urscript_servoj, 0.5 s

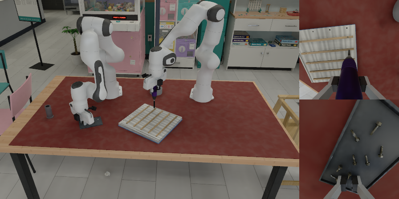R joints 3 23 -10 150 28 9 3, 459 -455 16, 0 0 -100, 61 79 0, 9. L joints 73 -8 -16 151 0 36 -70, 291 2 193, -3 -3 -100, -81 59 1, 35. Camera 1731 66 973, -86 -6 -51, -7 100 0
servoj([0.0468, 0.4056, -0.1754, 2.6135, 0.4852, 0.1485, 0.0581]) # right
rq_move(226) # right
servoj([1.2655, -0.1366, -0.2817, 2.6314, -0.0049, 0.6353, -1.2149]) # left
rq_move(142) # left

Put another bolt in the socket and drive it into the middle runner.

servoj([0.0475, 0.4057, -0.1759, 2.6134, 0.4868, 0.1486, 0.0616]) # right
rq_move(242) # right
servoj([1.2660, -0.1346, -0.2824, 2.6364, -0.0020, 0.6249, -1.2178]) # left
rq_move(174) # left
